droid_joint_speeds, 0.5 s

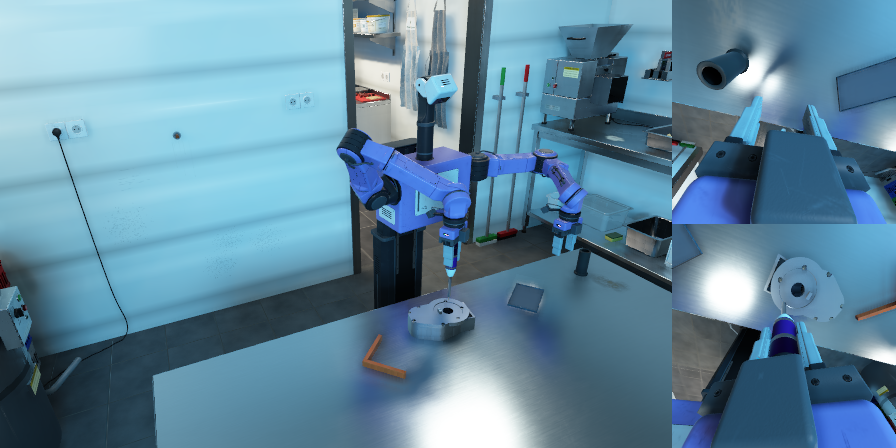R joints 156 31 31 120 -25 -72 45, 420 -174 229, 0 1 -100, 38 -93 -1, 35. L joints 88 75 89 114 -58 -106 73, 450 330 126, 0 0 -100, 0 -100 0, 60. Torso joints 700. Base. Camera 1367 -1051 964, -81 41 -43, 47 88 -5

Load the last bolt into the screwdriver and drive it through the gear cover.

[0.01, 0.02, -0.05, 0.09, -0.08, 0.09, 0.01, 0.73, 0.00, 0.00, 0.00, 0.00, 0.00, 0.00, 0.00, 0.36, 0.000, 0.000, 0.000, 0.000]
